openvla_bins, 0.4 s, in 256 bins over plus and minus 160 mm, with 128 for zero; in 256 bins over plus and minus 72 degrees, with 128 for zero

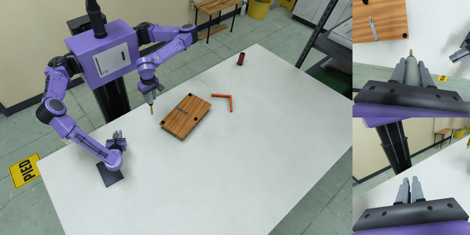R -309 86 1183, -11 -55 83, 99 -9 7, 10. L -134 -98 1139, 0 62 79, -79 48 -38, 32. Base. Camera 1088, 0 -61 -79

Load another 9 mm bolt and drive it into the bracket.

116 146 118 111 97 70 27 185 106 157 128 128 128 0 128 128 128
